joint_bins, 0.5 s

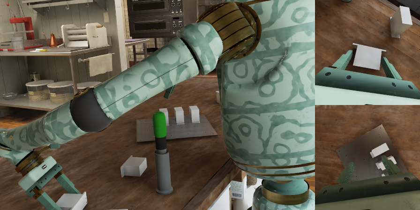R joints 62 60 -60 111 86 -85 -128, 529 -280 155, 40 14 -90, 34 -94 0, 81. L joints 65 39 -67 42 138 -137 74, 442 395 25, -59 -23 -78, -36 93 0, 86. Torso joints 305. Base. Camera -217 953 476, 53 -81 -25, -84 -53 -7

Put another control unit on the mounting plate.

128 128 128 128 128 128 128 187 129 129 127 130 130 126 130 129 128 128 128 128
